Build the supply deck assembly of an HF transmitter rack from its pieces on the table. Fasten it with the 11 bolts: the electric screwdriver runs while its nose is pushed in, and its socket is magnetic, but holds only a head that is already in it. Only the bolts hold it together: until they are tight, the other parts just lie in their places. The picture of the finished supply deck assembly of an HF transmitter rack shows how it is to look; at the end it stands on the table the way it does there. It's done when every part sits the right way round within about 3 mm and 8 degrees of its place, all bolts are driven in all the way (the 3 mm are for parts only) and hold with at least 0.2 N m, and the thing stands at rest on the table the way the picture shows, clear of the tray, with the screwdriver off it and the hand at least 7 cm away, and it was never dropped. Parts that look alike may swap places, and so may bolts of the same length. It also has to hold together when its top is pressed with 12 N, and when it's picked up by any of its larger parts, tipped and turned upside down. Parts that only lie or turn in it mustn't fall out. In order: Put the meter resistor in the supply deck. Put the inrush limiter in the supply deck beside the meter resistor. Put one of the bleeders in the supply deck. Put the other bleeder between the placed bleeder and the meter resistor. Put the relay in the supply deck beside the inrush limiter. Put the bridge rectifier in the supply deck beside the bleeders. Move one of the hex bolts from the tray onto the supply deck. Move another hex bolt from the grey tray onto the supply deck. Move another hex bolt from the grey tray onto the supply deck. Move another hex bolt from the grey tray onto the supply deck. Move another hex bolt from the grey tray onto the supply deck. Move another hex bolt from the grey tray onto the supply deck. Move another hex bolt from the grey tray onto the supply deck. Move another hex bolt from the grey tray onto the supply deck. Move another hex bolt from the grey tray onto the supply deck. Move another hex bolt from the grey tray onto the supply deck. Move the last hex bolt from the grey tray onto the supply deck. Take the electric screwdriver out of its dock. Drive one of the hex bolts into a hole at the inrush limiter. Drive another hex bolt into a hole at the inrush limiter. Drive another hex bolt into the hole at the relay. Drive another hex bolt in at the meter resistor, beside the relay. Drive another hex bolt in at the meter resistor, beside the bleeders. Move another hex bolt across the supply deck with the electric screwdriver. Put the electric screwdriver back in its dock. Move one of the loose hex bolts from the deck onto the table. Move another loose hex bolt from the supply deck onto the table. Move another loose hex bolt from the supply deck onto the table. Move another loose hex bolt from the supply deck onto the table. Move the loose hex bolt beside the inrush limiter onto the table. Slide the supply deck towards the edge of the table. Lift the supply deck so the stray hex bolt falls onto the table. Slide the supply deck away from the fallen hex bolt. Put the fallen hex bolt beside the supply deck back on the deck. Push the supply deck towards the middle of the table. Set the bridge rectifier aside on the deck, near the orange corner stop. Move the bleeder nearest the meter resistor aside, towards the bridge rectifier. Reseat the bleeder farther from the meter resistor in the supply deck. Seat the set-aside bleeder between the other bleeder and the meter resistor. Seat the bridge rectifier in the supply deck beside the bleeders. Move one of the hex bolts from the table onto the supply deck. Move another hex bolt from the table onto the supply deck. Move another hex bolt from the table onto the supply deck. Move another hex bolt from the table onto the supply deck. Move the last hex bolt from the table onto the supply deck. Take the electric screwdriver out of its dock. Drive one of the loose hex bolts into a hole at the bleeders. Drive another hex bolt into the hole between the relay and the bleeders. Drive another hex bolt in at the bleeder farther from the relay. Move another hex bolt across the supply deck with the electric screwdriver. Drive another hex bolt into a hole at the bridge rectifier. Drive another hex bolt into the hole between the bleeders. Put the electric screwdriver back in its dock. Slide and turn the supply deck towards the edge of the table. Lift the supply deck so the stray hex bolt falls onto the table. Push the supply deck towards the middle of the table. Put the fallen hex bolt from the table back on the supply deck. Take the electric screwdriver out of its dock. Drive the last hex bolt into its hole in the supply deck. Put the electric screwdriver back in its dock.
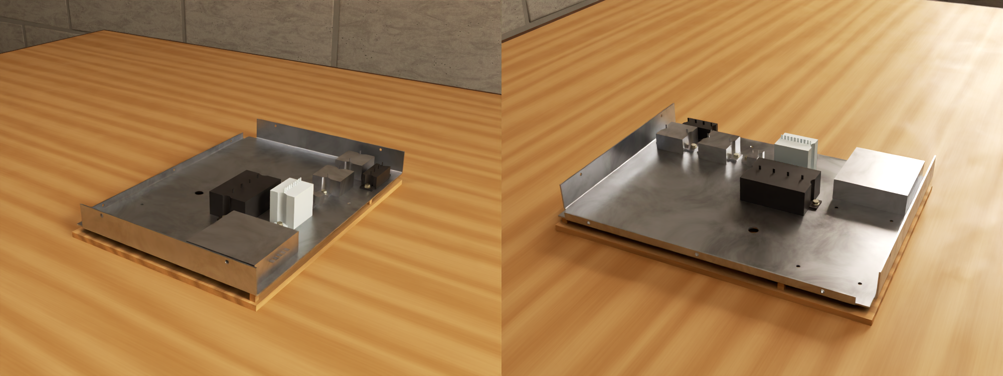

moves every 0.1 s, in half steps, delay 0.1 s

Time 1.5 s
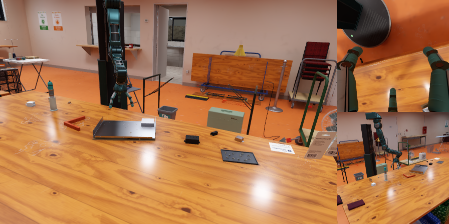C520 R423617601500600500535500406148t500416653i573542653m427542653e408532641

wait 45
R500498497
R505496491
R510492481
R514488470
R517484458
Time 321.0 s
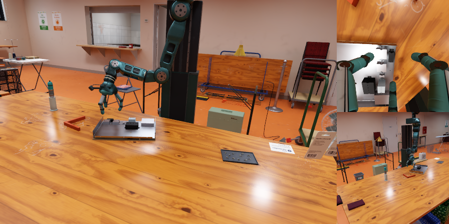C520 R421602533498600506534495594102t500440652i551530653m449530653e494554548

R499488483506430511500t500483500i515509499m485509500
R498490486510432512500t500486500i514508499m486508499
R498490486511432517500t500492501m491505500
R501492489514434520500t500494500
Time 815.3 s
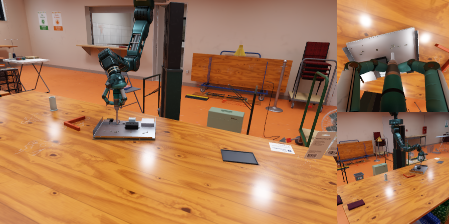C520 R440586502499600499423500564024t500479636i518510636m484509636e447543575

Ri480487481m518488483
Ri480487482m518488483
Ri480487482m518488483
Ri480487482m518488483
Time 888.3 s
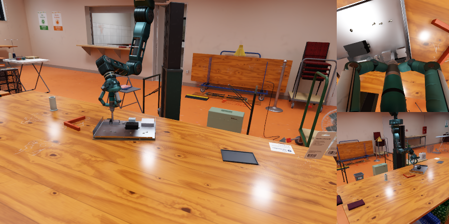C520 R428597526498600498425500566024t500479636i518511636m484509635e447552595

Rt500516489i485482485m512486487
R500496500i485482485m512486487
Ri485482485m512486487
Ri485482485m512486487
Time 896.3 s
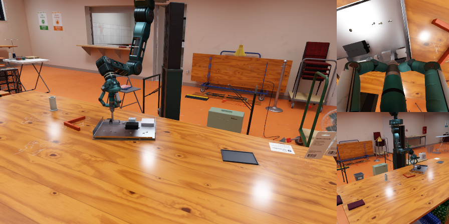C520 R428597526498600498425500566024t500479636i518511636m484509635e447552595

Ri485482485m512486489
Rt500515489i485482485m512486489
Ri485482485m512486489
Ri485482485m512486489
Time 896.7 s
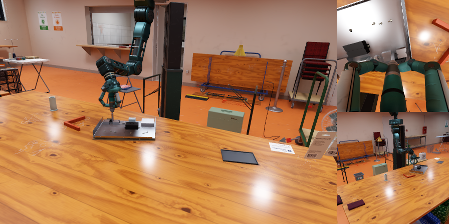C520 R428598526498600498425500566024t500479636i518511636m484509635e447552595

Rt500515490i485482485m512486489
R500508503i485482485m512486489
Ri485482485m512486489
Ri485482485m512486489
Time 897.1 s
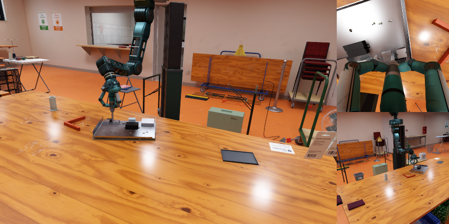C520 R428598526498600498425500566024t500479636i518511636m484509635e447552595

Ri485482485m512486489
Ri485482485m512486489
Ri485482485m512486489
Ri485482485m512486489
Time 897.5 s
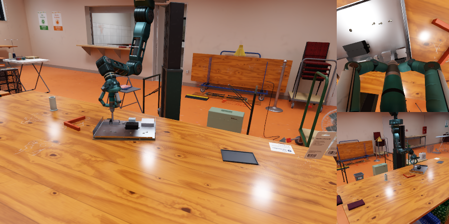C520 R428598526498600498425500566024t500479636i518511636m484509635e447552595

Ri485482485m512486489
R503504503i485482485m512486489
R503498503i485482485m512486489
R501496504i485482484m512486489
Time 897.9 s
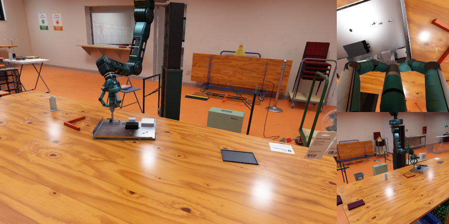C520 R428597526498600498425500566024t500479636i518511636m484509635e447552595

R501498504t500516489i485482485m512486489
R501498502i485482485m512486489
Ri485482485m512486489
Ri485482485m512486489
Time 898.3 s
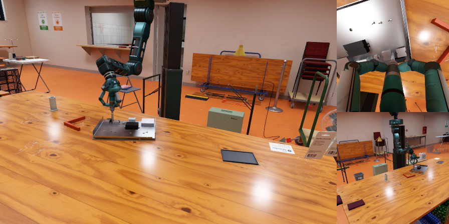C520 R428597526498600498425500566024t500479636i518511636m484509635e447552596

Ri485482485m512486489
Ri485482485m512486489
Ri485482485m512486489
Ri485482485m512486489
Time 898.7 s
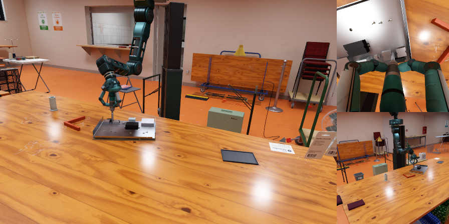C520 R428597526498600498425500566024t500479636i518511636m484509636e447552596

Ri485482485m512486489
Ri485482485m512486489
Ri485482485m512486489
Ri485482485m512486489
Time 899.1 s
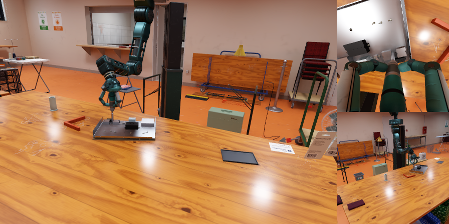C520 R428597526498600498425500566024t500479636i518511636m484509636e447552596

Ri485482485m512486489
Ri485482485m512486489
Ri485482485m512486489
Ri485482485m512486489
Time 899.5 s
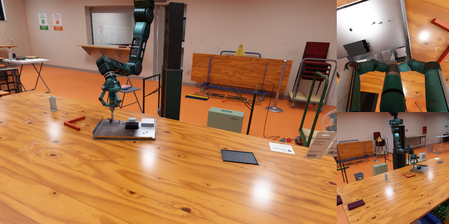C520 R428597526498600498425500566024t500479636i518511636m484509636e447552596

Ri485482485m512486489
Ri485482485m512486489
Ri485482485m512486489
Ri485482485m512486489
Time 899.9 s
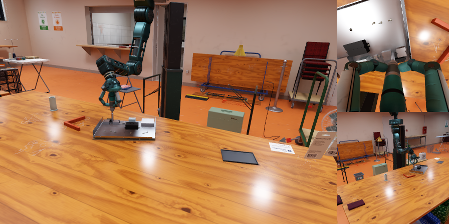C520 R428597526498600498425500566024t500479636i518511636m484509636e447552596

Ri485482485m512486489
Ri485482485m512486489
Ri485482485m512486489
Ri485482485m512486489
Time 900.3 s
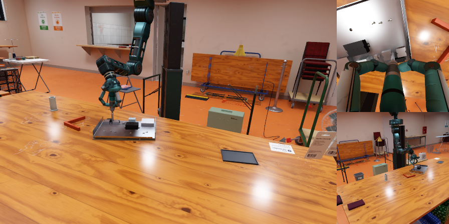C520 R428597526498600498425500566024t500479636i518511636m484509636e447552596

Ri485482485m512486489
Ri485482485m512486489
Ri485482485m512486489
Ri485482485m512486489
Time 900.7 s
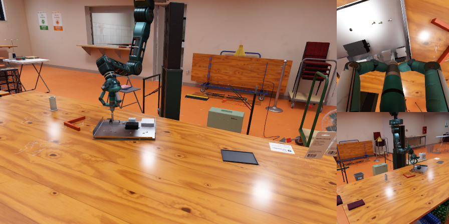C520 R428597526498600498425500566024t500479636i518511636m484509636e447552596

Ri485482485m512486489
Ri485482485m512486489
Ri485482485m512486489
Ri485482485m512486489
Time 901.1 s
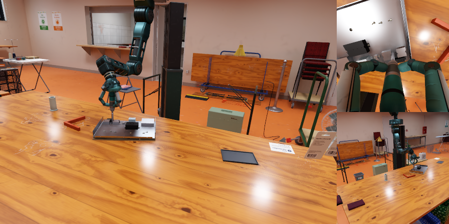C520 R428597526498600498425500566024t500479636i518511636m484509636e447552596

Ri485482485m512486489
Ri485482485m512486489
Ri485482485m512486489
Ri485482485m512486489
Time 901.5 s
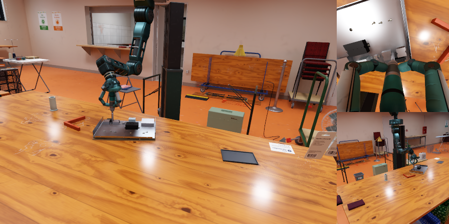C520 R428597526498600498425500566024t500479636i518511636m484509636e447552596

Ri485482485m512486489
Ri485482485m512486489
Ri485482485m512486489
Ri485482485m512486489
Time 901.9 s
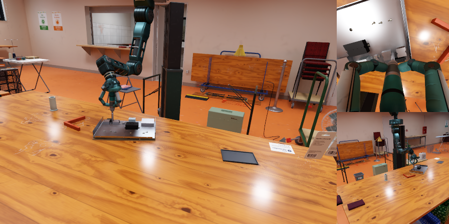C520 R428597526498600498425500566024t500479636i518511636m484509636e447552596

Ri485482485m512486489
Ri485482485m512486489
Ri485482485m512486489
Ri485482485m512486489
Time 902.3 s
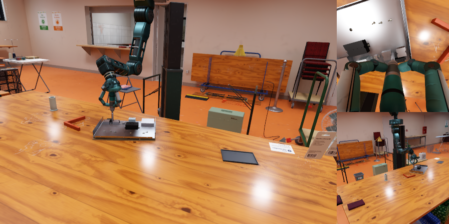C520 R428597526498600498425500566024t500479636i518511636m484509636e447552596

Ri485482485m512486489
Ri485482485m512486489
Ri485482485m512486489
Ri485482485m512486489
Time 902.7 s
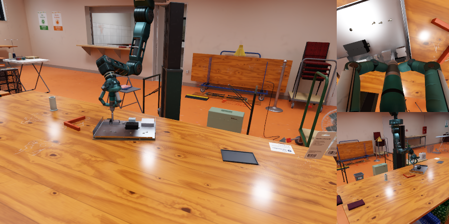C520 R428597526498600498425500566024t500479636i518511636m484509636e447552596

Ri485482485m512486489
Ri485482485m512486489
Ri485482485m512486489
Ri485482485m512486489
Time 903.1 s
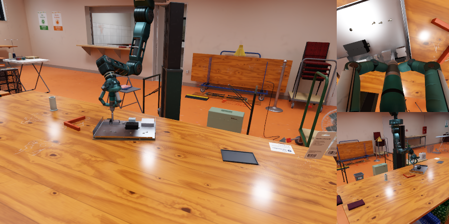C520 R428597526498600498425500566024t500479636i518511636m484509636e447552596

Ri485482485m512486489
Ri485482485m512486489
Ri485482484m512486488
Ri485482484m512486488
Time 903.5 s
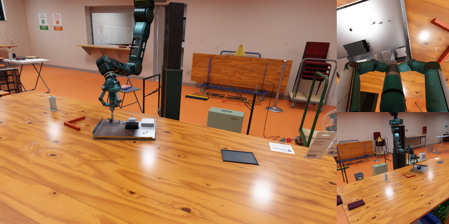C520 R428597526498600498425500566024t500479636i518511636m484509636e447552596

Ri485482484m512486488
Ri485482484m512486488
Ri485482484m512486488
Ri485482484m512486488
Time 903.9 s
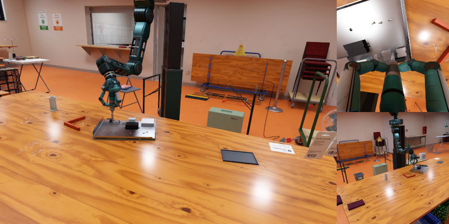C520 R428597526498600498425500566024t500479636i518511636m484509636e447552596

Ri485482484m512486488
Ri485482484m512486488
Ri485482484m512486488
Ri485482484m512486488
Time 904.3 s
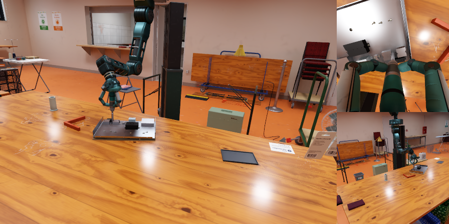C520 R428597526498600498425500566024t500479636i518511636m484509636e447552596

Ri485482484m512486488
Ri485482484m512486488
Ri485482484m512486488
Ri485482484m512486488
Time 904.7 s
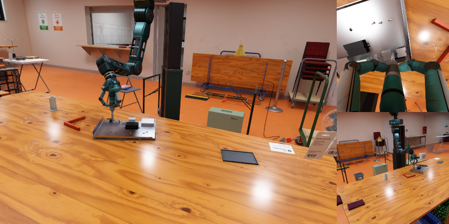C520 R428597526498600498425500566024t500479636i518511636m484509636e447552596

Ri485482484m512486488
Ri485482484m512486488
Ri485482484m512486488
Ri485482484m512486488
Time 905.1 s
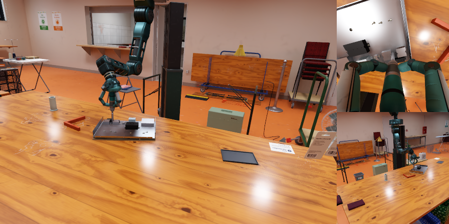C520 R428597526498600498425500566024t500479636i518511636m484509636e447552596

Ri485482484m512486488
Ri485482484m512486488
Ri485482484m512486488
Ri485482484m512486488
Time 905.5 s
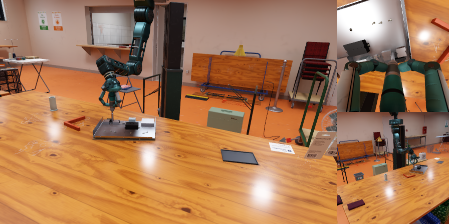C520 R428597526498600498425500566024t500479636i518511636m484509636e447552596

R500494500i485482484m512486488
R499488498i485482484m512486488
R499480498i485482484m512486488
R502472496i485482484m512486488
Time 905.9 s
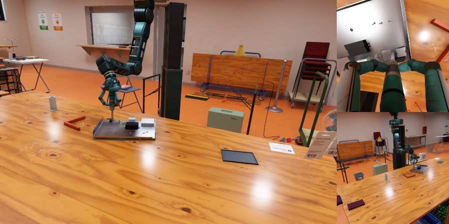C520 R428595526498600498425500566024t500479636i518511636m484509636e447552595

R506464492i485482484m512486488
R522462482i485482484m512486488
R538468471i485482484m512486488
R556476458i485482484m512486488
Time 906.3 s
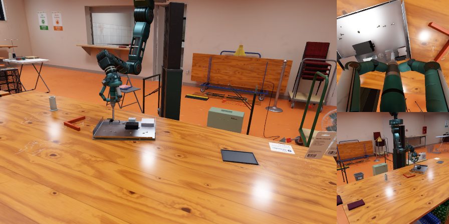C520 R431588524498600498425500566024t500479636i518511636m484509636e447551593

R572484446i485482484m512486488
R584492438i485482484m512486488
R585498437i485482484m512486488
R576506447i485482484m512486488
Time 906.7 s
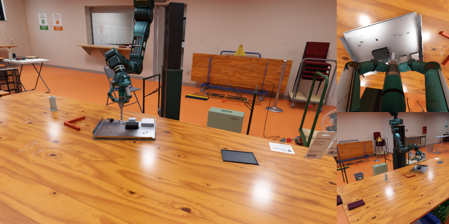C520 R446586512498600499425499566024t500479636i518511636m484509636e450549586

R561512457i485482484m512486488
R543518470i485482484m512486488
R526526481i485482484m512486488
R514526491i485482484m512486488
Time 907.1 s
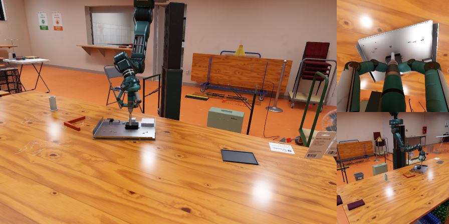C520 R458590503498600499425499566024t500479636i518511636m484509635e455546580

R505520496i485482484m512486488
R501510502i485482484m512486488
R500504500i485482484m512486488
Ri485482484m512486488
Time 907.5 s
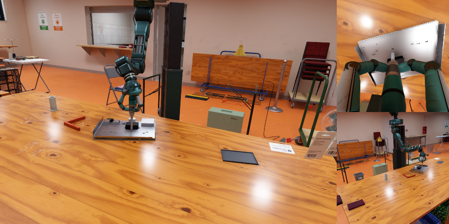C520 R459594503498600499425499566024t500479636i518511636m484509635e455546579

R500498500i485482484m512486488
Ri485482484m512486488
Ri485482484m512486488
Ri485483484m512486488
Ri485483484m512486488
Ri485483484m512486488
Ri485483484m512486488
Ri485483484m512486488
Ri485483484m512486488
Ri485483484m512486488
Ri485483484m512486488
Ri485483484m512486488
Ri485483484m512486488
Ri485483484m512486488
Ri485483484m512486488
Ri485483484m512486488
Ri485483484m512486488
Ri485483484m512486488
Ri485483484m512486488
Ri485483484m512486488
Ri485483484m512486488
Ri485483484m512486488
Ri485483484m512486488
Ri485483484m512486488
Ri485483484m512486488
Ri485483484m512486488
Ri485483484m512486488
Ri485483484m512486488
Ri485483484m512486488
Ri485483484m512486488
Ri485483484m512486488
Ri485483484m512486488
Ri485483484m512486488
Ri485483484m512486488
Ri485483484m512486488
Ri485483484m512486488
Ri485483484m512486488
Ri485483484m512486488
Ri485483484m512486488
Ri485483484m512486488
Ri485483484m512486488
Ri485483484m512486488
Ri485483484m512486488
Ri485483484m512486488
Ri485483484m512486488
Ri485483484m512486488
Ri485483484m512486488
Ri485483484m512486488
Ri485483484m512486488
Ri485483484m512486488
Ri485483484m512486488
Ri485483484m512486488
Ri485483484m512486488
Ri485483484m512486488
Ri485483484m512486488
Ri485483484m512486488
Ri485483484m512486488
Ri485483484m512486488
Ri485483484m512486488
Ri485483484m512486488
Ri485483484m512486488
Ri485483484m512486488
Ri485483484m512486488
Ri485483484m512486488
Ri485483484m512486488
Ri485483484m512486488
Ri485483484m512486488
Ri485483484m512486488
Ri485483484m512486488
Ri485483484m512486488
Ri485483484m512486488
Ri485483484m512486488
Ri485483484m512486488
Ri485483484m512486488
Ri485483484m512486488
Ri485483484m512486488
Ri485483484m512486488
Ri485483484m512486488
Ri485483484m512486488
Ri485483484m512486488
Ri485483484m512486488
Ri485483484m512486488
Ri485483484m512486488
Ri485483484m512486488
Ri485483484m512486488
Ri485483484m512486488
Ri485483484m512486488
Ri485483484m512486488
Ri485483484m512486488
Ri485483484m512486488
Ri485483484m512486488
Ri485483484m512486488
Ri485483484m512486488
Ri485483484m512486488
Ri485483484m512486488
Ri485483484m512486488
Ri485483484m512486488
Ri485483484m512486488
Ri485483484m512486488
R504496502i485483484m512486488
R511496504i485483484m512486488
R521494506i485483484m512486488
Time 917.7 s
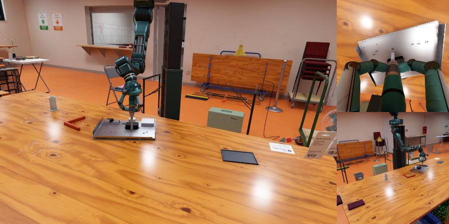C520 R459593503498600498425500566024t500479636i518511636m484509635e455546580

R532490507i485483484m512486488
R544490513i485483484m512486488
R557492515i485483484m512486488
R559496518i485483484m512486488
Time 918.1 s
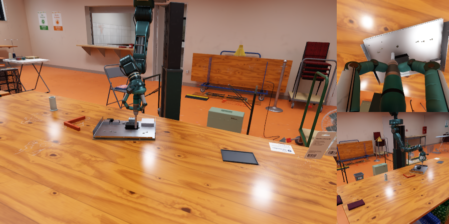C520 R466592504498600498425500566024t500479636i518511636m484509635e458547581

R558496520i485483484m512486488
R549500522i485483484m512486488
R539500519i485483484m512486488
R527500514i485483484m512486488
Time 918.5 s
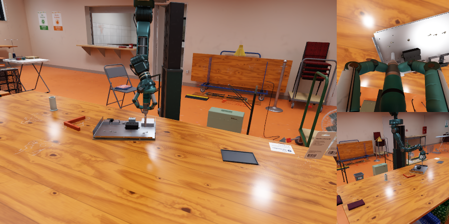C520 R478592508498600498425499566024t500479636i518511636m484509635e462549585

R518500509i485483484m512486488
R508500504i485483484m512486488
Ri485483484m512486488
Ri485483484m512486488
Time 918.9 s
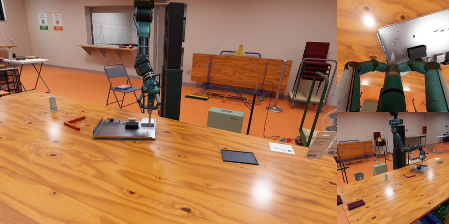C520 R482592510498600498425500566024t500479636i518511636m484509635e464550586

Ri485483484m512486488
Ri485483484m512486488
Ri485483484m512486488
Ri485483484m512486488
Ri485483484m512486488
Ri485483484m512486488
Ri485483484m512486488
Ri485483484m512486488
Ri485483484m512486488
Ri485483484m512486488
Ri485483484m512486488
Ri485483484m512486488
Ri485483484m512486488
Ri485483484m512486488
Ri485483484m512486488
Ri485483484m512486488
Ri485483484m512486488
Ri485483484m512486488
Ri485483484m512486488
Ri485483484m512486488
Ri485483484m512486488
Ri485483484m512486488
Ri485483484m512486488
Ri485483484m512486488
Ri485483484m512486488
Ri485483484m512485488
Ri485483484m512485488
Ri485483484m512485488
Ri484483484m512485488
Ri484483484m512485488
Ri485483484m512485488
Ri485483484m512485488
Ri484483484m512485488
Ri484483484m512485488
Ri484483484m512485488
Ri484483484m512485488
Ri484483484m512485488
Ri484483484m512485488
Ri484483484m512485488
Ri484483484m512485488
Ri484483484m512485488
Ri484483484m512485488
Ri484483484m512485488
Ri484483484m512485488
Ri484483484m512485488
Ri484483484m512485488
Ri484483484m512485488
Ri484483484m512485488
Ri484483484m512485488
Ri484483484m512485488
Ri484483484m512485488
Ri484483484m512485488
Ri484483484m512485488
Ri484483484m512485488
Ri484483484m512485488
Ri484483484m512485488
Ri484483484m512485488
Ri484483484m512485488
Ri484483484m512485488
Ri484483484m512485488
Ri484483484m512485488
Ri484483484m512485488
Ri484483484m512485488
Ri484483484m512485488
Ri484483484m512485488
Ri484483484m512485488
Rt500515490i484483484m512485488
Ri484483484m512485488
Rt500516489i484483484m512485488
Ri484483484m512485488
Ri484483484m512485488
R500492500i484483484m512485488
R500482500i484483484m512485488
R500468497i484483484m512485488
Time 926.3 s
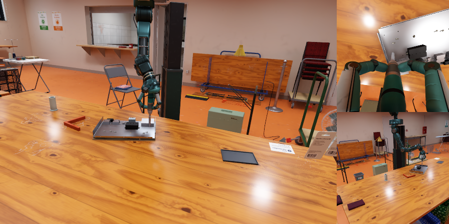C520 R482591510498600498425500566024t500479636i518511636m484509636e464550586

R500456497i484483484m512485488
R494446502t500515490i484483484m512485488
R486442509500504500500i484483484m512485488
R469448516500508500500t500516489i484483484m512485488
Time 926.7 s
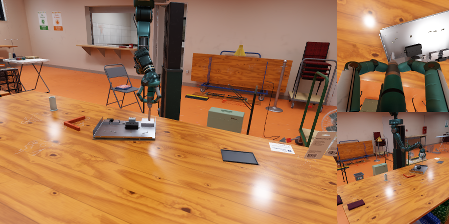C520 R481582510498600498425500566024t500479636i518511636m484509636e464549584

R450458524500512500500i484483484m512485488
R432472533502516499500i484483484m512485488
R420482538502520499500t500515490i484483484m512485488
R409492544500524500500i484483484m512485488
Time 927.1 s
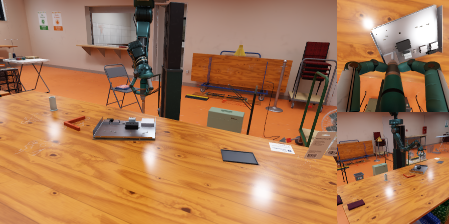C520 R470574516499600498432500573024t500479636i518511636m484509635e460550586

R403494549501524502500t500516489i484483484m512485488
R401494553501524502500i484483484m512485488
R404494551501524502500i484483484m512485488
R403498546501524502500t500515490i484483484m512485488
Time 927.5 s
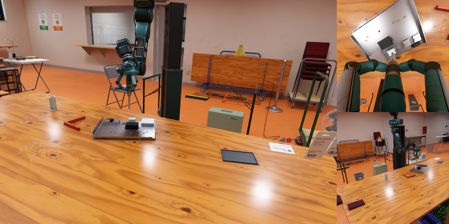C520 R450573526498600498446501584024t500479636i518511636m484509635e455552594

R402498545500524500500i484483484m512485488
R402500545500524500500t500516489i484483484m512485488
R402498545501524502500i484483484m512485488
R402496545501522502500i484483484m512485488
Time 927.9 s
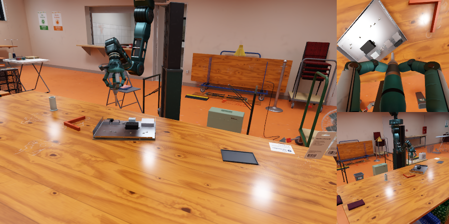C520 R429573536499600498462501592024t500479636i518511636m484509635e450554599

R401492543501522502500t500515490i484483484m512485488
R399492545501524502500i484483484m512485488
R398494549501524502500t500516489i484483484m512485488
R398496549501524502500i484483484m512485488
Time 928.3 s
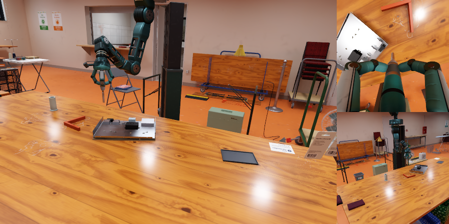C520 R408572545498600499478501598024t500479636i518511636m484509635e444553601

R395496546500524500500i484483484m512485488
R396496544498524501500i484483484m512485488
R396498544500524503500i484483484m512485488
R399496548501524502500i484483484m512485488
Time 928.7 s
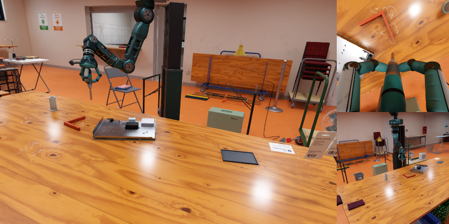C520 R386572556499600499495501600024t500479636i518511636m484509635e434551603

R400494549501524502500i484483484m512485488
R402492548501524502500i484483484m512485488
R403494546500524500500i484483484m512485488
R403492546498524501500i484483484m512485488
